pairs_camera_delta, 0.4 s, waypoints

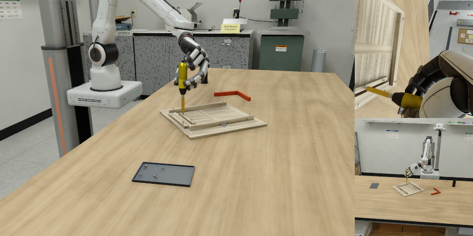R 24 -134 1119, -46 79 -39, 83 24 -50, 25, tips 21 41 177, 34 90 178, 8 85 178, -14 61 79, -32 59 72. Base. Camera 1167, -1 -94 -34

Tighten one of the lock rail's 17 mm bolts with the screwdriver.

position x=+0 y=+3 z=+1 rotation rx=+0.1 ry=+0.0 rz=+0.2 grip=-17 thumb thumb_x=+4 thumb_y=+37 thumb_z=-13 index index_x=-3 index_y=-18 index_z=-5 middle middle_x=-1 middle_y=-16 middle_z=-7 ring ring_x=+0 ring_y=-1 ring_z=+2 little little_x=+1 little_y=+0 little_z=+0 | base forward=+0 left=+0 turn_left=+0.0
